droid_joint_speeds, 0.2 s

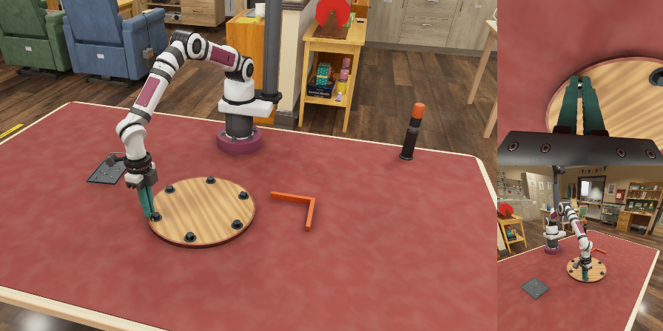R joints 15 56 73 -11 59 -117, 487 -114 33, 1 6 -100, -99 12 0, 6. Camera 1225 368 724, -81 -22 -54, -27 96 1

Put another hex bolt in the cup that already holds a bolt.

[-0.01, 0.00, 0.01, 0.01, -0.02, 0.01, 1.00]
